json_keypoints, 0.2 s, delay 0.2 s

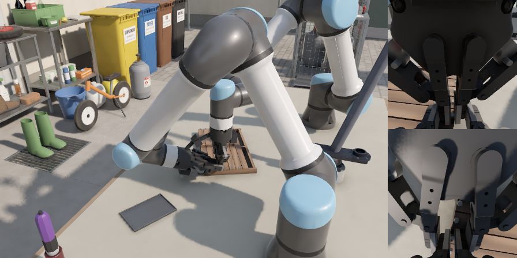R 358 131 812, 1 0 -100, 59 -80 1, 5. L 372 140 807, -79 -52 -33, -55 84 0, 31. Camera 72 1046 1454, 34 -82 -47, -93 -38 -2
{"right": {"points": [357.1, 131.2, 931.6, 350.8, 140.8, 811.5, 365.5, 120.9, 811.7]}, "left": {"points": [466.9, 201.9, 847.5, 358.3, 161.3, 807.3, 386.3, 118.6, 807.3]}}

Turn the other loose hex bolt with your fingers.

{"right": {"points": [356.0, 130.1, 912.5, 350.9, 137.8, 792.4, 363.1, 122.0, 792.6]}, "left": {"points": [469.0, 200.9, 847.2, 368.3, 148.5, 807.2, 379.2, 131.4, 807.2]}}
